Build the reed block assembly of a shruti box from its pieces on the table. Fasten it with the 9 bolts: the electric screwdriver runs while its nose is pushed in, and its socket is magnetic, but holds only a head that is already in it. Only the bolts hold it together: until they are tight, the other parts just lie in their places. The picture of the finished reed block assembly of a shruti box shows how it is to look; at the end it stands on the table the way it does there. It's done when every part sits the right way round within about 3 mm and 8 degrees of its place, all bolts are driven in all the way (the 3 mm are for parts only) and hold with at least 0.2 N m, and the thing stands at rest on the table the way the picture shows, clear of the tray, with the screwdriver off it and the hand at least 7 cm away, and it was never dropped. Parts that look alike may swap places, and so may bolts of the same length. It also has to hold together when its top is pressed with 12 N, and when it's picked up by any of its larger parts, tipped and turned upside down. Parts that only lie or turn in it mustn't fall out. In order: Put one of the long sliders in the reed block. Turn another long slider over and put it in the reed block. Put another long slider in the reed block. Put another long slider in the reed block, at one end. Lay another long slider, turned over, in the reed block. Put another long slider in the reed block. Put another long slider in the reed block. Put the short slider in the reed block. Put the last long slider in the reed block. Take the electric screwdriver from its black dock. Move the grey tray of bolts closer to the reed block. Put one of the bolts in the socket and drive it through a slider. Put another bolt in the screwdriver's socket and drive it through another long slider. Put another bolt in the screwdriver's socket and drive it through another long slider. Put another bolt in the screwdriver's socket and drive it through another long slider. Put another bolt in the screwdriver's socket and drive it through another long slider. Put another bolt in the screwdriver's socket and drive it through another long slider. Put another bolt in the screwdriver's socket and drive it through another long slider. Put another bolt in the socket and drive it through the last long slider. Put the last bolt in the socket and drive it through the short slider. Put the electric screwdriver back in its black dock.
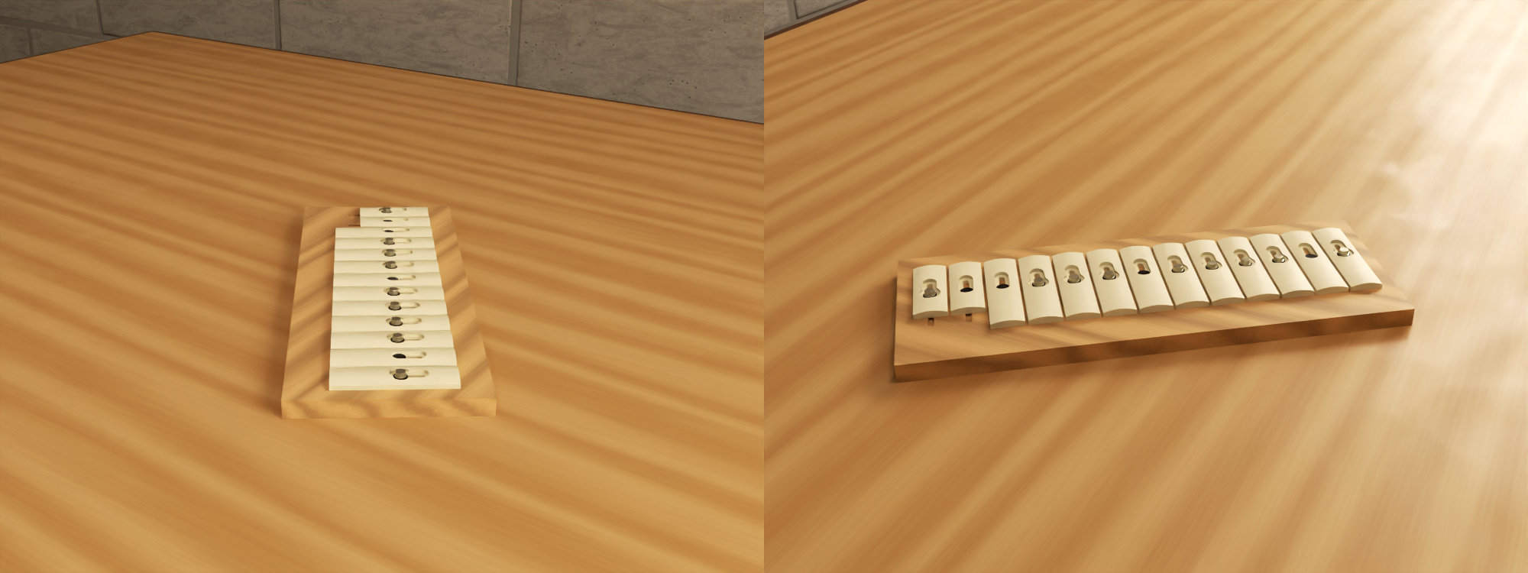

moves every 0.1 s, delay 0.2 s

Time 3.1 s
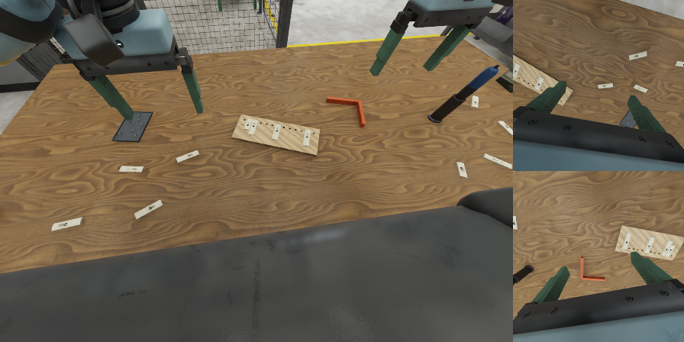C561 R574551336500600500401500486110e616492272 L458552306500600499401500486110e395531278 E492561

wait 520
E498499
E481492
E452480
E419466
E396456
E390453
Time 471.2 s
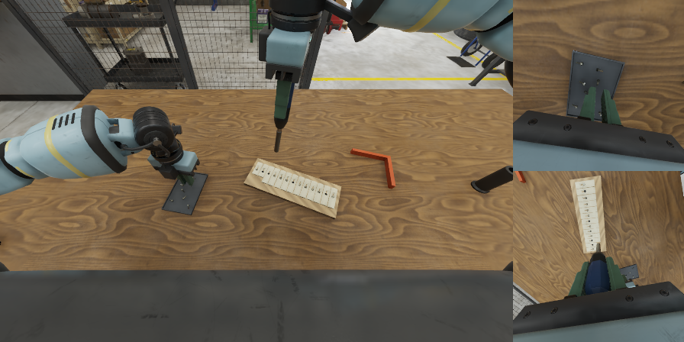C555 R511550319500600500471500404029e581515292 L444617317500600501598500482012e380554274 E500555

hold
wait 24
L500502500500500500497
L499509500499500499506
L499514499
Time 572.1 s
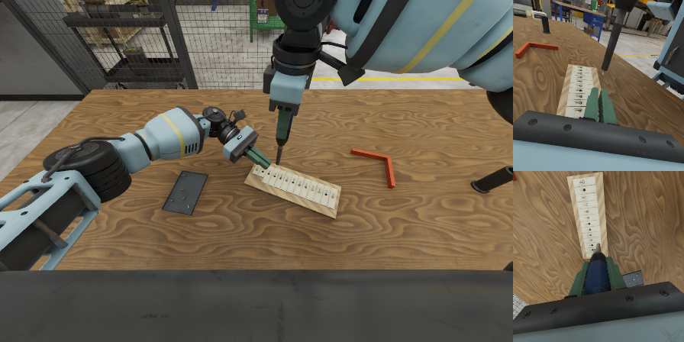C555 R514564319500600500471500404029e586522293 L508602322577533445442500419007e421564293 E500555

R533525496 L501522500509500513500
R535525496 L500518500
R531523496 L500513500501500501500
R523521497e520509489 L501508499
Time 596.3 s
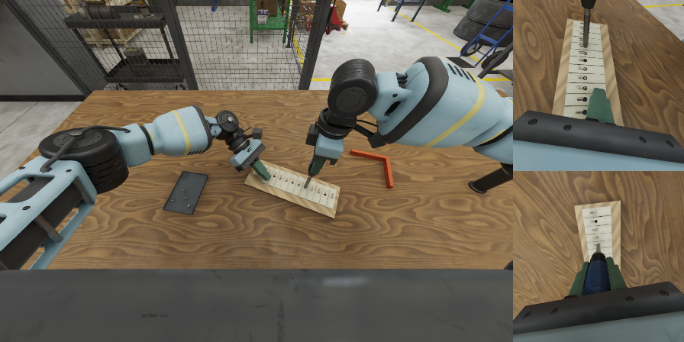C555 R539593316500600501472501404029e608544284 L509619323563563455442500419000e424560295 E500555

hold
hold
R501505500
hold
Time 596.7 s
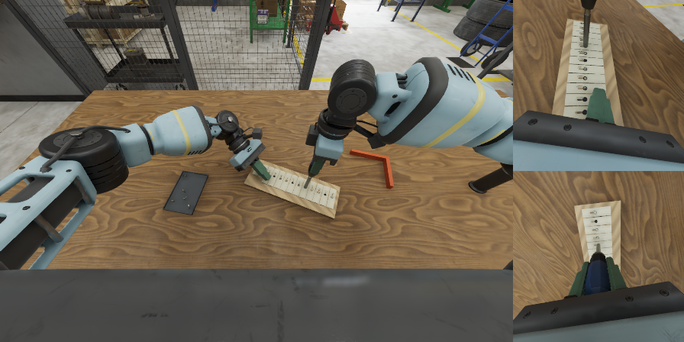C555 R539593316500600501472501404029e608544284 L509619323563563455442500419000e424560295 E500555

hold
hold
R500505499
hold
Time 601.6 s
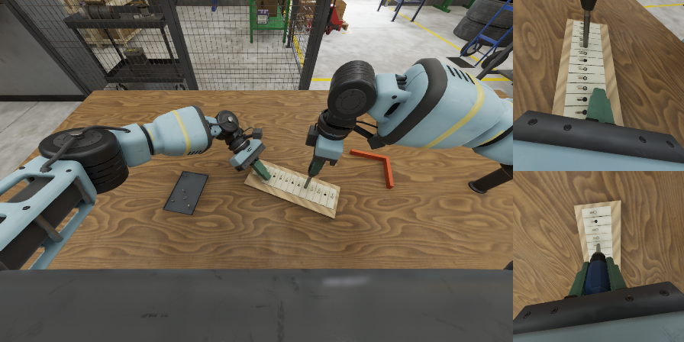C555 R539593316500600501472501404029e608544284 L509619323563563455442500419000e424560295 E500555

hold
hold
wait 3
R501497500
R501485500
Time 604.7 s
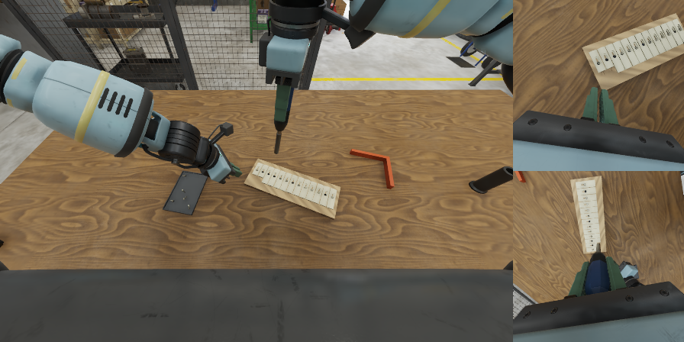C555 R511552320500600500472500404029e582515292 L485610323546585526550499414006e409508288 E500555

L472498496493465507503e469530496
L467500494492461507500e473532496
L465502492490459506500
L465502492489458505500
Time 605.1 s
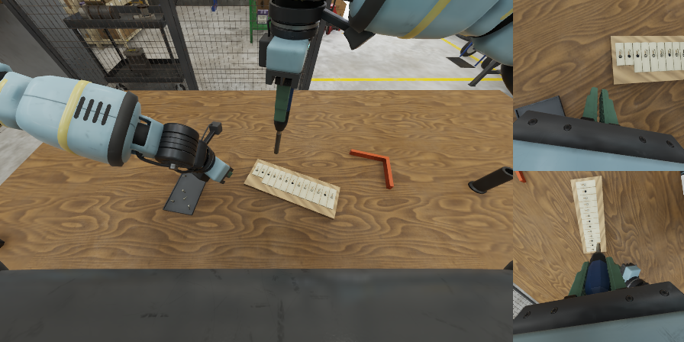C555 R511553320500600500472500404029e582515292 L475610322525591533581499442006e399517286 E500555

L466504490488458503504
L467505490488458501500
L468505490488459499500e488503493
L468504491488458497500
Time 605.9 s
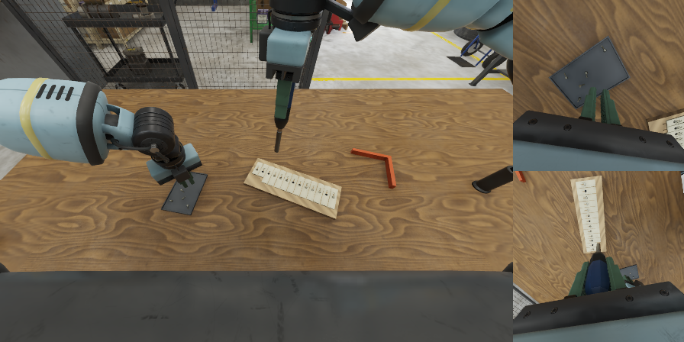C555 R511550319500600500472500404029e581513292 L446611313496600505578500562010e386522280 E500555

L494518496498495500497
L498507500500499500500
L500501500
hold
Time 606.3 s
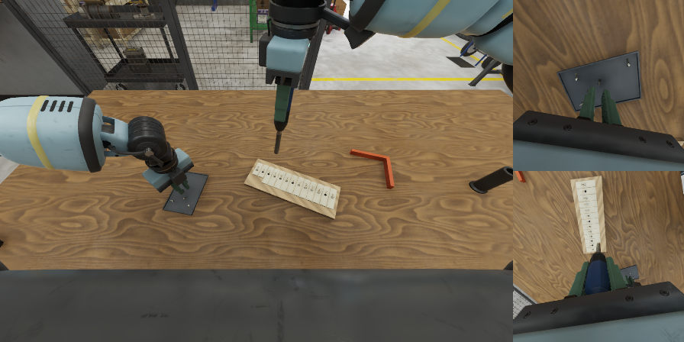C555 R511552319500600500472500404029e581515292 L441618312500600500562500579012e381529277 E500555

hold
hold
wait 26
L500502500500500500496
L499507501500501500500
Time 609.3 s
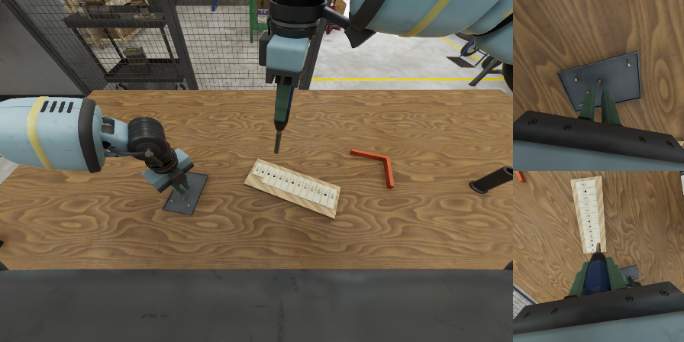C555 R511552319500600500472500404029e581515292 L441618312500600500562500578012e381529277 E500555

L499512501
L499513500
L499510500
L500505500
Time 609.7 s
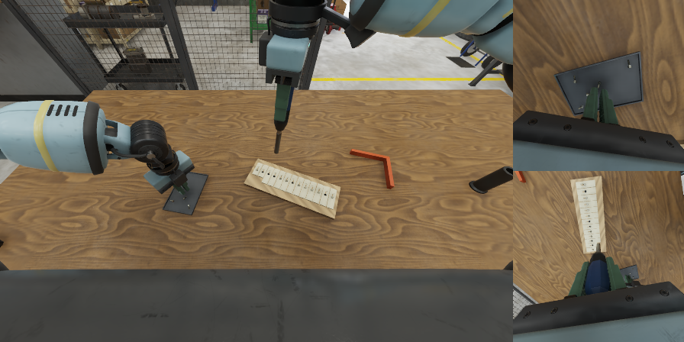C555 R511552319500600500472500404029e581515292 L441621313500600500563500578006e382531278 E500555

hold
hold
hold
hold
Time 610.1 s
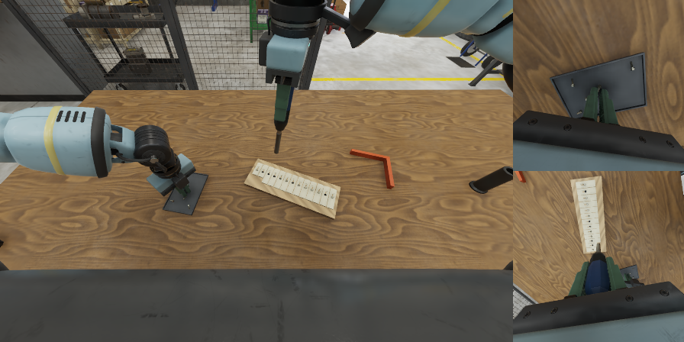C555 R511552319500600500472500404029e581515292 L441624313500600500563500578006e382533278 E500555

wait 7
L499500500
L498500501
L498501501
hold
L499500500
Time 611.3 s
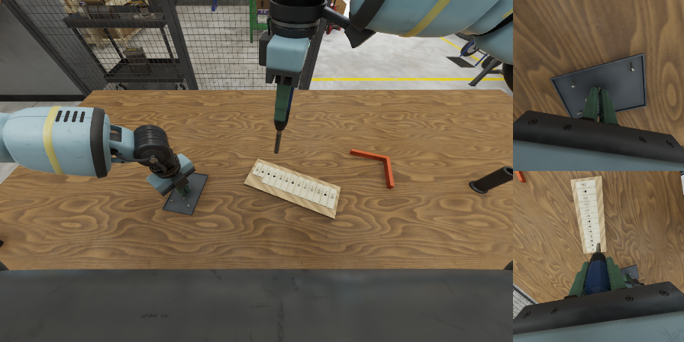C555 R511552319500600500472500404029e581515292 L441624313500600500563500578006e382532278 E500555

L499500500500500500497
hold
L500501500
hold
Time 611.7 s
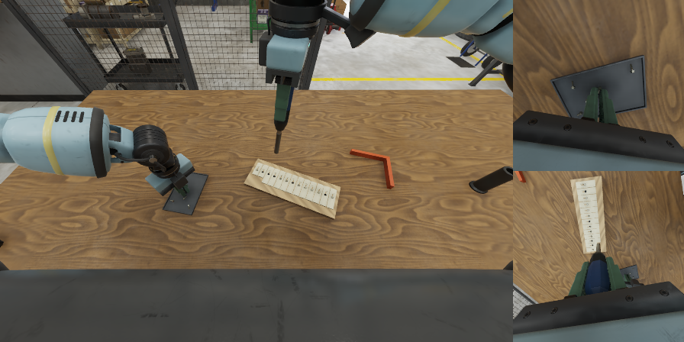C555 R511552319500600500472500404029e581515292 L440624313500600500563500578002e381533278 E500555

hold
L500501500500500500509
hold
hold
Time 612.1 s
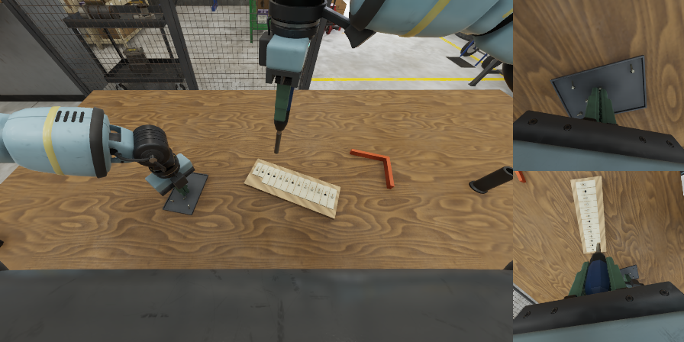C555 R511552320500600500472500404029e581515292 L440624313500600500563500578002e381533278 E500555

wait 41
L500499500
L500487501
L501473502501502501500e498484497
L501462502504513505500
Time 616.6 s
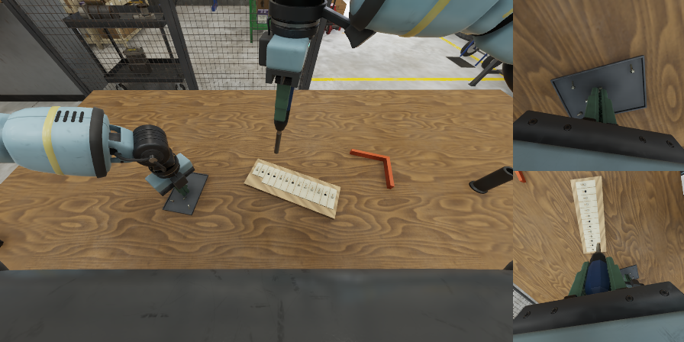C555 R511552319500600500472500404029e581515292 L440622313500600500563500578003e381532277 E500555

L502455503509525509500
L503450505512531510500e501469492
R500499500 L503448507514532509500
L506448507515533507500
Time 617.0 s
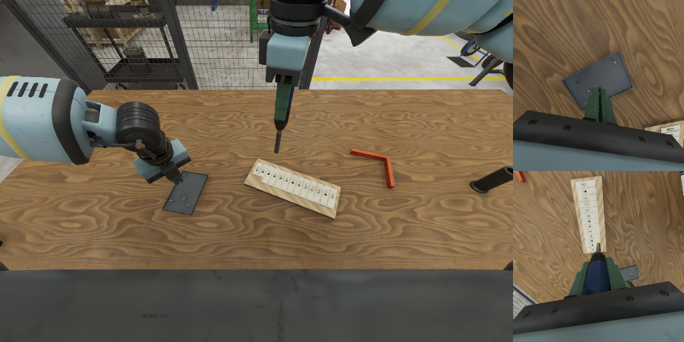C555 R511552319500600500472500404029e581515292 L441605314493599511581499559003e381523276 E500555

L511449507517535505500e487487483
L519456508518535503500
L526462510519536500500
L533471509517535498500
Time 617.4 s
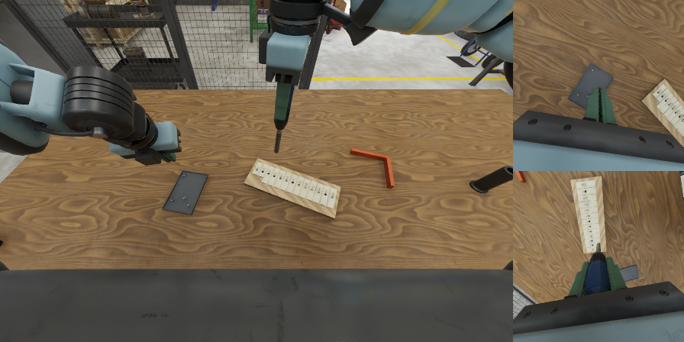C555 R511552320500600500472500404029e581515292 L446581318499591542600499504003e377514268 E500555

L539475509517533496500
L546482508516532493500e500505502
L551488507514532491500
L554494506513532490500
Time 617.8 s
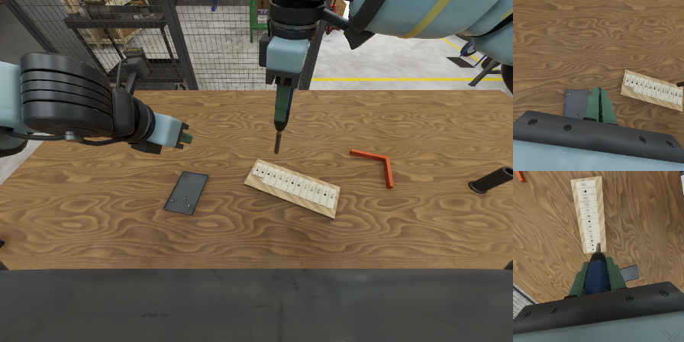C555 R511553320500600500472500404029e581515292 L463570322530576557589500454003e375515266 E500555

L554498505512532488500e509513514
L552501505510532486500e514505516
L547504504508531486500
L534507502505524489500e524484516
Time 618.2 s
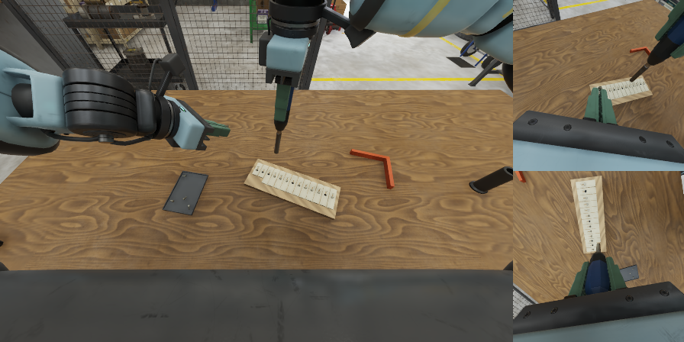C555 R511552319500600500472500404029e581515292 L484567324563561549561500421003e377517270 E500555

L521509502503514492500e531468512
L513506503503510493500
L510507501502510494500e536469508
L510507500501511495500e525490510
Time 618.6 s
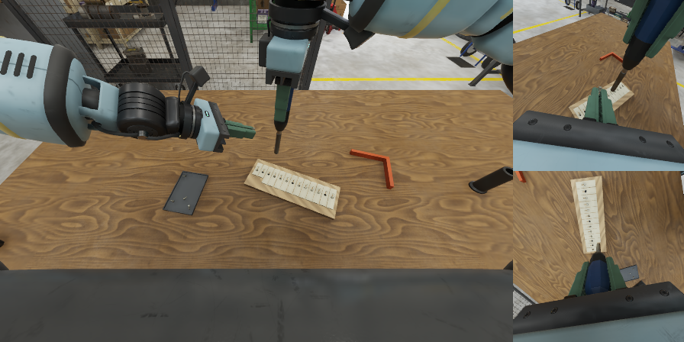C555 R511553320500600500472500404029e581515292 L498571325585545528532500405003e393506278 E500555

L513512499501515493500e519511516
L516523498502522489500e519533525
L516534495501527486500e520554530
L511538495499528485500e523563527
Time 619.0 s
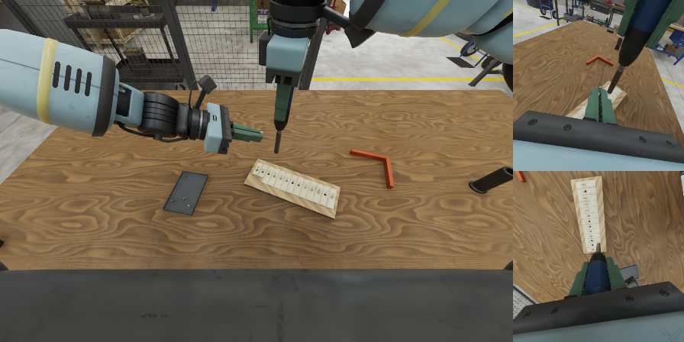C555 R511552320500600500472500404029e581515292 L502575325593536511512500401003e401505282 E500555

R500503500e500503501 L507540494497527486500
R499511500 L509533492497524488500
R499516501 L514522492498518490500
R500522501500501500500 L516516490498509495500
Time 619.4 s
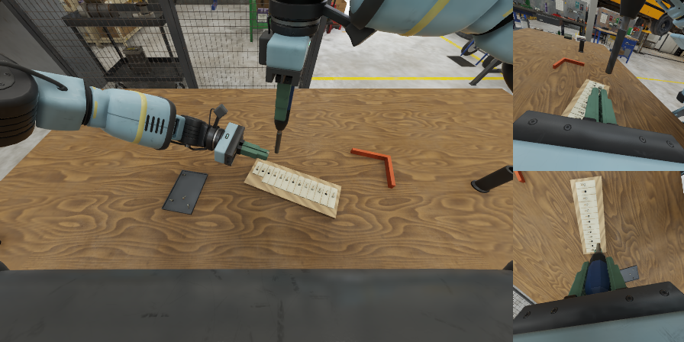C555 R511554320500600500472500404029e582516293 L508593322593513467467500406003e418535296 E500555

R499513501 L515503494
hold
L502500499
R500499500
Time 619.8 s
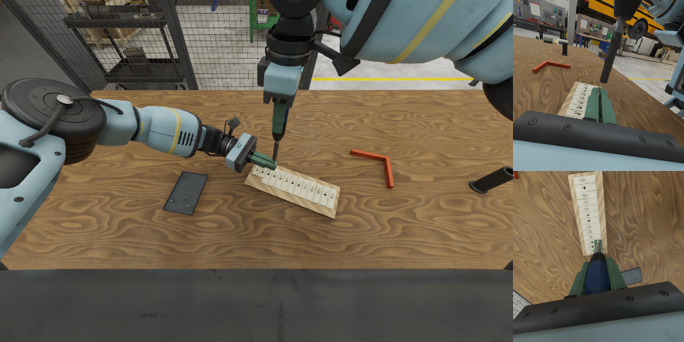C555 R511561320500600500471500404029e582520294 L513597319591509459459500409003e424542297 E500555

hold
hold
R500499500
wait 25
R502501499
R506505498
R507506498
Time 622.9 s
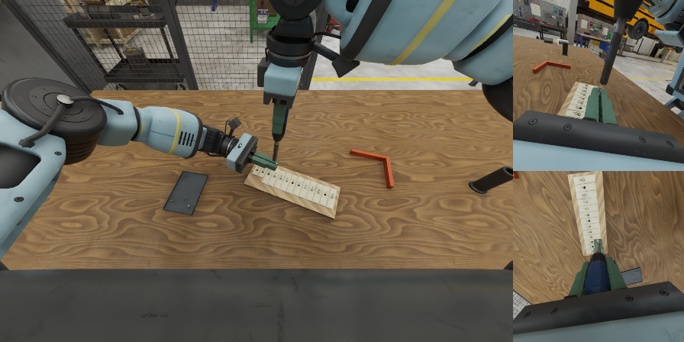C555 R511561320500600500471500404029e582520293 L513597319591509459459500409003e424542297 E500555

R505505499 L500499500
R502504500
R500503500
R500504500
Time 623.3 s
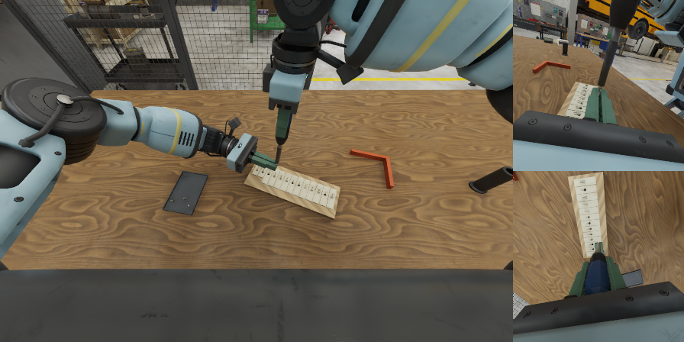C555 R513564320500600500471500404029e585522293 L513596319591509459459500409003e424541297 E500555

R500506500
R500506500
R500505499
R500505499
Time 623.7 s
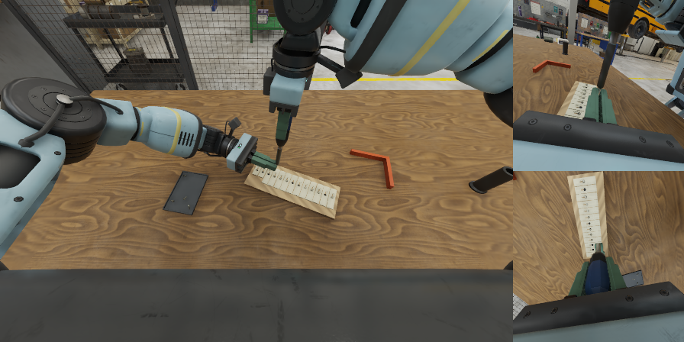C555 R513565320500600500471500404029e585522293 L513597319591509460459500409003e424542297 E500555

L500498500499500499509
L500498500
hold
R500501500
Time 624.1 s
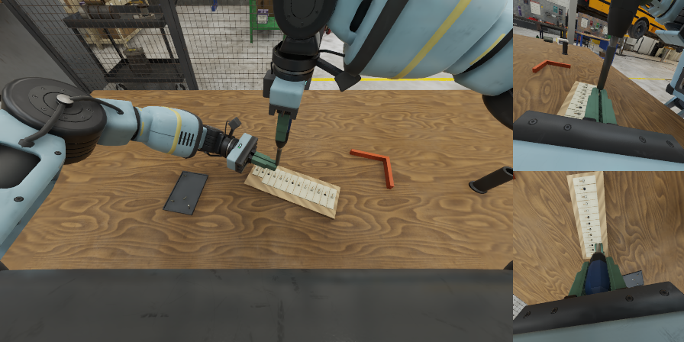C555 R513566319500600500471500404029e585523293 L513597319591509459459499409003e424542297 E500555

R500498500
R500498500
hold
hold
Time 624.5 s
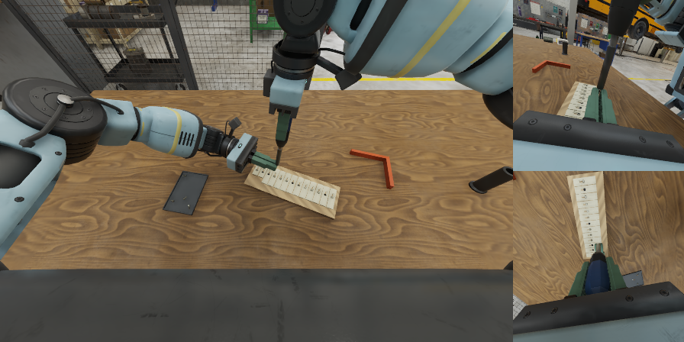C555 R513565320500600500471500404029e585523293 L513597319591509459459499409003e424542297 E500555

hold
hold
hold
hold
hold
hold
R500500500
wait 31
L500500500500500500514
R500500501 L500500500500500500509
hold
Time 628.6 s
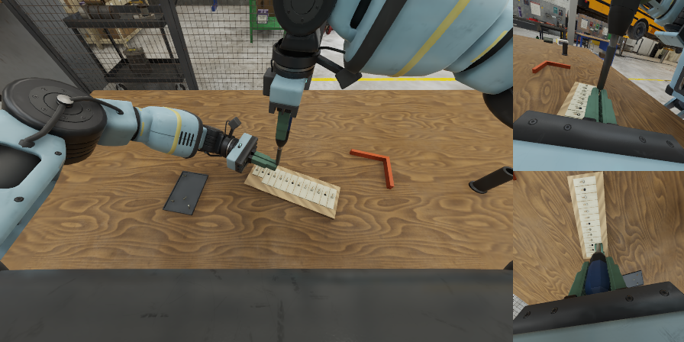C555 R513565320500600500471500404029e585523293 L513597319591509459459499409003e424542297 E500555

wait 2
R500498499
R500497499 L496501501
R500497500 L486503505
L482506508501496502497
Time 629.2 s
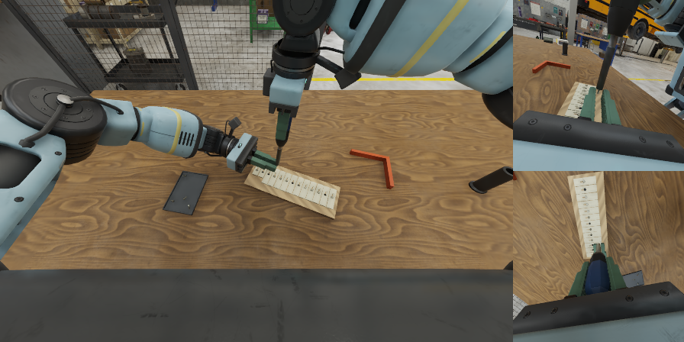C555 R513565320500600500471500404029e585523293 L513597319591509459459499409012e424542297 E500555

L488510508503487508509
R504503499 L496512506504480514500
R514512497e514504496 L499512505504477517497
R525522497 L501513504503476517500e474484492
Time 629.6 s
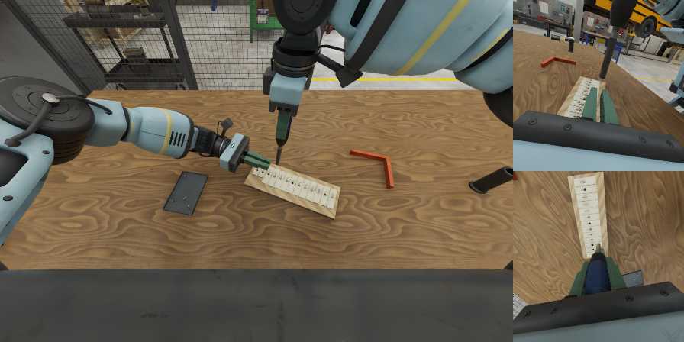C555 R513564320500600500471500404029e585522293 L508599322594514468468499405011e419539296 E500555

R532530498e530515491 L502514504501475517500
R531534498 L500518500499477516497
R521519500 L500508502499482513500
R515517500 L500513499497485511507
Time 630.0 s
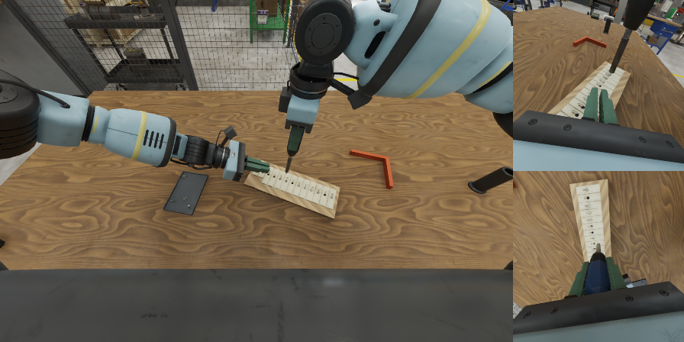C555 R525576319500600500471500404029e597529289 L508606324591541508509499400000e405534292 E500555

R513513501 L500510500498487510500e479549488
R510515500 L498511500497486510500
R505517500 L497512501496485510497
R502512500 L498513502498488507500
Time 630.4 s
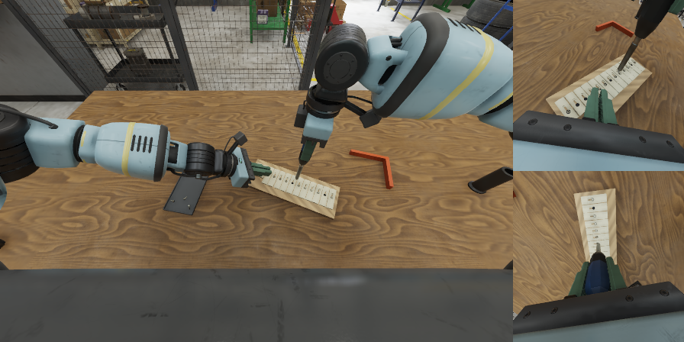C555 R531583319500600500471500404029e602532288 L509610324580555523528499404004e399547289 E500555

R501505500 L500516501e505515499
Re500497500 L501514500500498501500
L500509500
L500506500
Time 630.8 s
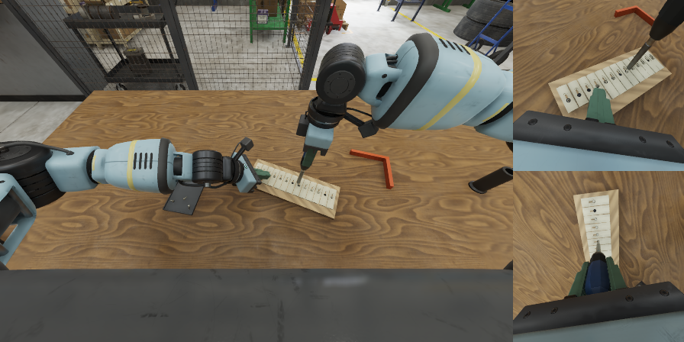C555 R533588319500600500471500404029e603535287 L508616324570564533543500410000e398560286 E500555

L500505500
L500504500
hold
hold
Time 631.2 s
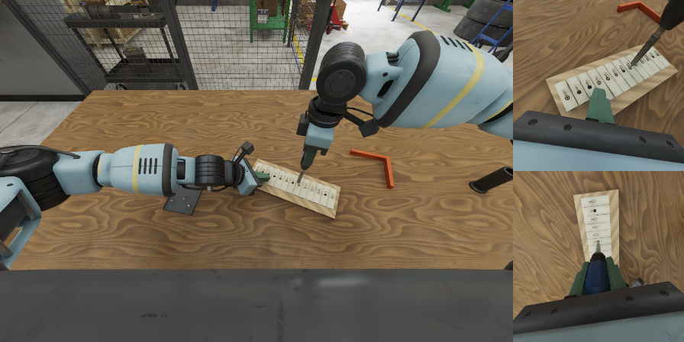C555 R533588319500600500471500404029e603534287 L508619324569564534544500410000e399562286 E500555

hold
hold
hold
hold
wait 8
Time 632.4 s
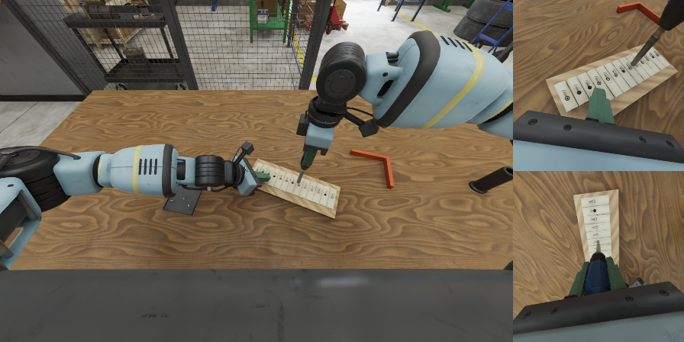C555 R533588319500600500471500404029e603534287 L509619324570563534544500410000e399562286 E500555

hold
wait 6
R502501499
R504503498
R503503499
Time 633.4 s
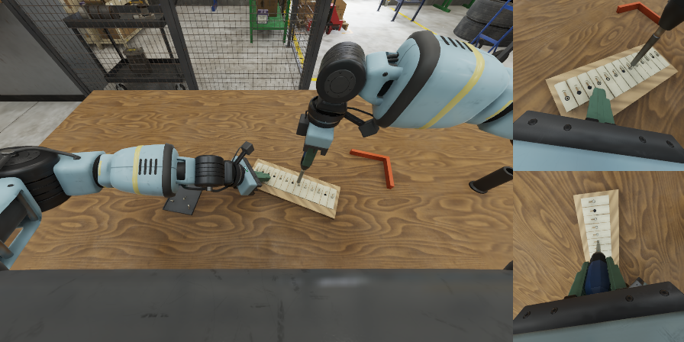C555 R533588319500600500471500404029e603534287 L509619324570563534544500410000e399562286 E500555

R501502500
R500502500
R500502501
R500501501
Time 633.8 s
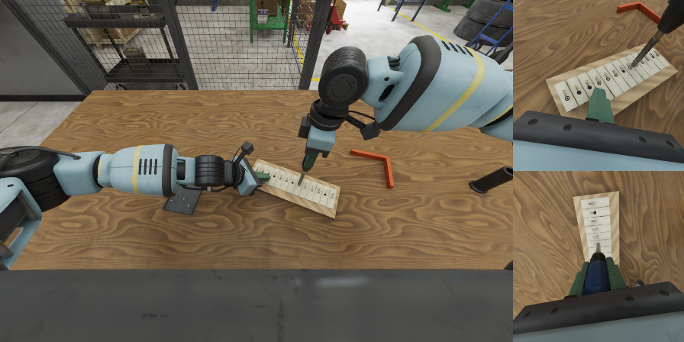C555 R534589318500600500471500404029e604535287 L509619324570563534544500410000e399562286 E500555

R500501500
R500500500
hold
hold
